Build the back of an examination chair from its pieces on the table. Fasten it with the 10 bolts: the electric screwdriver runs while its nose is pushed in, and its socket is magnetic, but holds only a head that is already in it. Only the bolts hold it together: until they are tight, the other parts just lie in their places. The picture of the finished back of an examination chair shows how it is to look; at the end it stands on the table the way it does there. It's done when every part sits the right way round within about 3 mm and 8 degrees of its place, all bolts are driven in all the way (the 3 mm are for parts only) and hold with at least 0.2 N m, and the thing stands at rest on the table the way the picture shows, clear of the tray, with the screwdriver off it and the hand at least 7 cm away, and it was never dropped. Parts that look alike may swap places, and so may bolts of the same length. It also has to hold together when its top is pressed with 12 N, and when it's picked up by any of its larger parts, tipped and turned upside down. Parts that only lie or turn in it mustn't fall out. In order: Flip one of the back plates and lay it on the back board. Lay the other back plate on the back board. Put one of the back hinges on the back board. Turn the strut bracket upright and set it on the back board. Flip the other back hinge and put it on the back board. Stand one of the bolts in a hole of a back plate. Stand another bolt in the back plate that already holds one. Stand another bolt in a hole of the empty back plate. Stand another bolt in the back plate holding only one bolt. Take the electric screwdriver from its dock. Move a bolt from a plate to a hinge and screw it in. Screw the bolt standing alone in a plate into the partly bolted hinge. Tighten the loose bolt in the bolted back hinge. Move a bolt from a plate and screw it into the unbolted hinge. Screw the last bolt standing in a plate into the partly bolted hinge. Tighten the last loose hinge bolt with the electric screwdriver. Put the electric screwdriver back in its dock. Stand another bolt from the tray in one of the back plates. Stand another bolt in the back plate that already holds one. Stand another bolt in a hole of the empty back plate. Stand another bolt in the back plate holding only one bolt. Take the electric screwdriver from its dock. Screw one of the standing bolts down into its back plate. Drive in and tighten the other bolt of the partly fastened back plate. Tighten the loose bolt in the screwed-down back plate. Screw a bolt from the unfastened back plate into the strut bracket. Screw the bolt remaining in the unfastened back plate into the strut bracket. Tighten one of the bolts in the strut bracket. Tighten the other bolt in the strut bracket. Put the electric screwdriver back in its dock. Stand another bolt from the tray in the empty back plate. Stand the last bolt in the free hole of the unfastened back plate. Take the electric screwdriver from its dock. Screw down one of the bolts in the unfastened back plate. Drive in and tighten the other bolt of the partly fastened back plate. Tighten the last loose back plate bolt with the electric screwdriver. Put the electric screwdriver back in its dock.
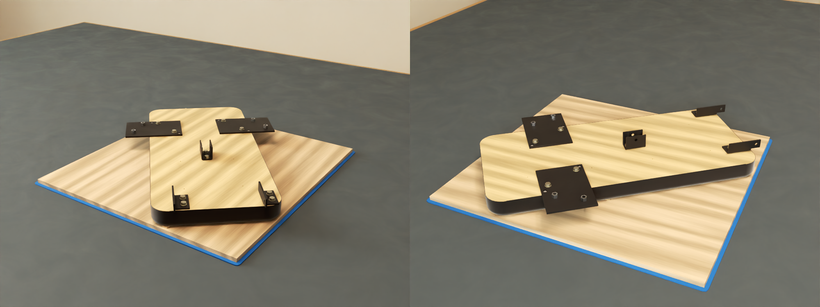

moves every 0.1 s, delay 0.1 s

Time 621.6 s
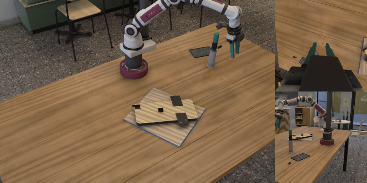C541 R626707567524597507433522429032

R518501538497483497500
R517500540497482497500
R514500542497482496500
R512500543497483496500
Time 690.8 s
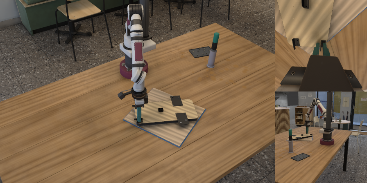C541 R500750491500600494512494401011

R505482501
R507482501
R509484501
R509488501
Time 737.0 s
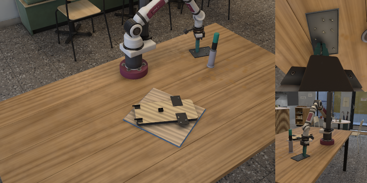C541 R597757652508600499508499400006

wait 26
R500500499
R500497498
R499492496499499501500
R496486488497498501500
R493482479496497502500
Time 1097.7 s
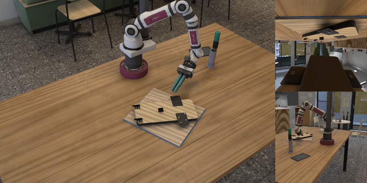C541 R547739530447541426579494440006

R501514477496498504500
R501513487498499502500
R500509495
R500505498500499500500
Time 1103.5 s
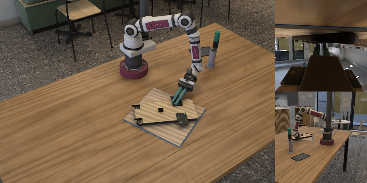C541 R548747518446533422581496442010

hold
hold
hold
R500498501
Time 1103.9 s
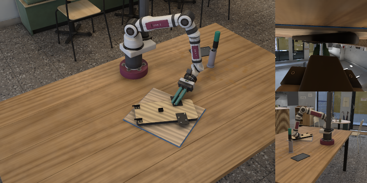C541 R548747518446533422581496442010

R502493502
R503485502500500500504
R504474502
R504464503500500501500
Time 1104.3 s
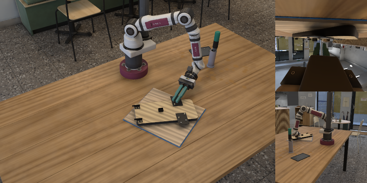C541 R548742519446533422581496442010

R504456506500499502500
R504450509501499502504
R504449510501500502504
R502450513503500503500
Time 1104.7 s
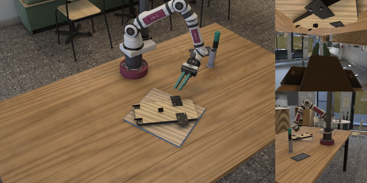C541 R550723522447534422582498443014

R501450519505499504500
R502455524507498504500
R506465527511497505500
R511477529514496507503
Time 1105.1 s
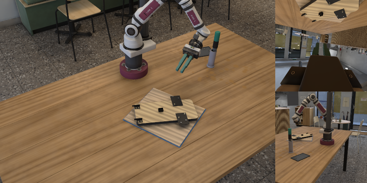C541 R552703531448539424584508446014

R516488531515494507500
R520495531516493506494
R521499531516493506500
R522501531515492505500
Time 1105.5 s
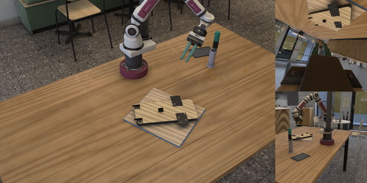C541 R559698544451551429587527459011

R523502531515491505500
R523502530516490505500
R523502530516490504500
R522502531515490503500
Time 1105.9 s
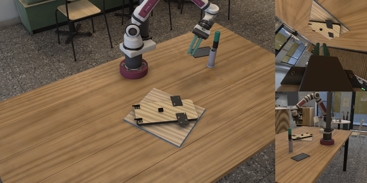C541 R569699557456563436589541479011

R520503533514489503500
R518503534514488503500
R519502534515488503500
R519501534515488502500
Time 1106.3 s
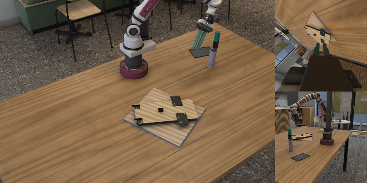C541 R577699570462572442589546500011

R518501535514488502500
R518501536514487502500
R517501536514487501500
R515501536513487501500
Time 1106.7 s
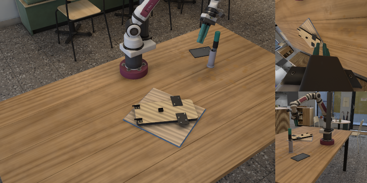C541 R586700587470583453583547529011

R515502537513486501500
R515503538513486501500
R512503538513486500500
R510503539513486500500
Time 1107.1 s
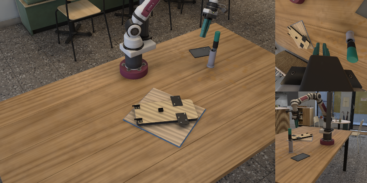C541 R591700601476589462575542551011

R509502539512486500500
R509502539512485500500
R509503539512485499500
R509505540512485499500
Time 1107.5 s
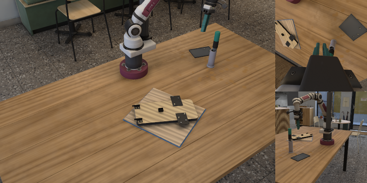C541 R595701619483595474562531572011

R509509541512485499500
R510514541511485499500
R513521542511485498500
R515529541511486498500
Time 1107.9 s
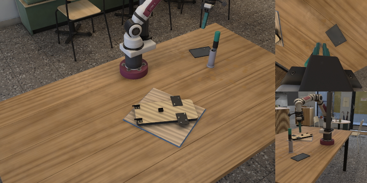C541 R600706638489599487541516590011

R516536537509489498500
R515542532507491498500
R513546526506493498500
R512547521506495498500
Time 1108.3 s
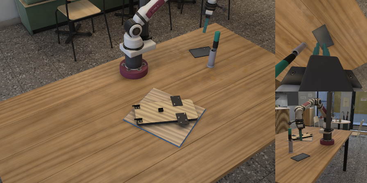C541 R606722654491600496526506596011

R510547516505496498500
R508544512504497498500
R506538508
R504530505
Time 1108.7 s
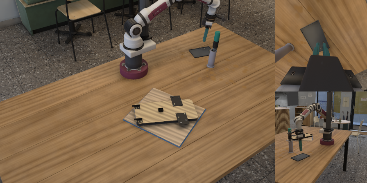C541 R609741660493600501521500598011

R502521504501500499500
R500513502
R500506501
hold
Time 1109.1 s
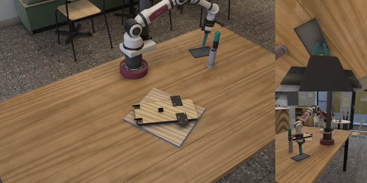C541 R610749661493600502521499598011

hold
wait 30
R502502500500499500500
R504504500
R507508500501498500500
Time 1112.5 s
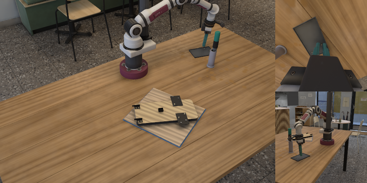C541 R610750661493600502520499598011

R508511501501497500500
R507513501
R505513501500499499500
R503511501
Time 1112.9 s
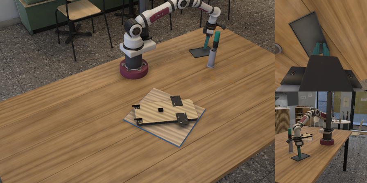C541 R613754661493600503517498598011

R501507501
R500504500500500500500
hold
R500503500500500500489
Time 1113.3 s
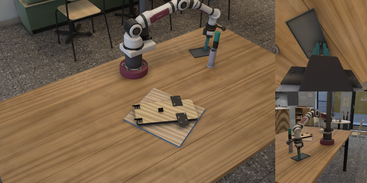C541 R614757662494600503517499599011

hold
hold
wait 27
R500500500
R500497499
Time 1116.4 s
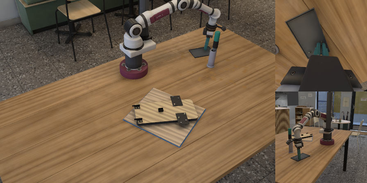C541 R614757662494600503517499599006

R499489498
R498480497
R495471494499501501500
R491463490498501501500
